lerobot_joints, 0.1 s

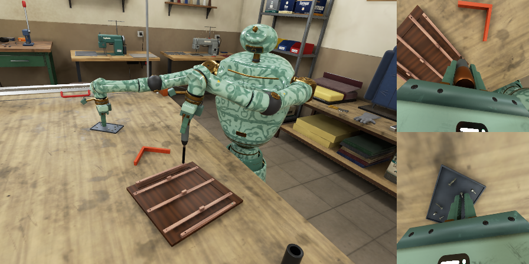R joints 65 60 -24 39 93 -113 -143, 483 -687 15, 0 0 -100, -56 -83 0, 9. L joints 101 -13 -63 52 114 -120 26, 579 -126 191, 5 -21 -98, -97 -24 1, 30. Torso joints 199. Base. Camera 1309 275 598, -81 -38 -45, -46 89 8
{"right_j1.pos": 64.7, "right_j2.pos": 60.4, "right_j3.pos": -24.2, "right_j4.pos": 38.5, "right_j5.pos": 92.6, "right_j6.pos": -112.7, "right_j7.pos": -143.0, "right_grip.pos": 9, "left_j1.pos": 101.2, "left_j2.pos": -13.3, "left_j3.pos": -63.1, "left_j4.pos": 52.0, "left_j5.pos": 113.5, "left_j6.pos": -120.2, "left_j7.pos": 26.4, "left_grip.pos": 28, "t1.pos": 199.1, "forward.pos": 0.0, "left.pos": 0.0, "turn_left.pos": 0.0}

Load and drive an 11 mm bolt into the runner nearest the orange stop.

{"right_j1.pos": 64.7, "right_j2.pos": 60.3, "right_j3.pos": -24.3, "right_j4.pos": 38.4, "right_j5.pos": 92.6, "right_j6.pos": -112.6, "right_j7.pos": -143.0, "right_grip.pos": 9, "left_j1.pos": 101.0, "left_j2.pos": -13.3, "left_j3.pos": -63.0, "left_j4.pos": 51.9, "left_j5.pos": 113.2, "left_j6.pos": -120.0, "left_j7.pos": 26.2, "left_grip.pos": 0, "t1.pos": 199.1, "forward.pos": 0.0, "left.pos": 0.0, "turn_left.pos": 0.0}
